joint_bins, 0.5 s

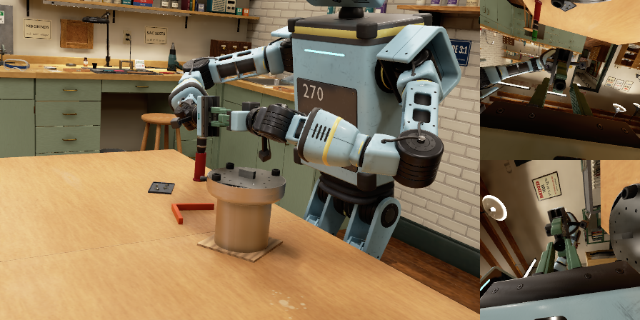R joints 79 46 -95 105 19 35 -42, 406 -13 330, 0 99 14, 0 14 -99, 21. L joints 59 43 -61 110 -52 36 -65, 407 12 333, -1 -99 -12, 100 0 0, 41. Torso joints 506. Base. Camera 1149 1226 572, -53 -82 -24, -85 52 8

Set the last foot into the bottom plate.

128 128 128 128 128 128 128 0 128 128 128 128 128 128 128 1 128 128 128 128
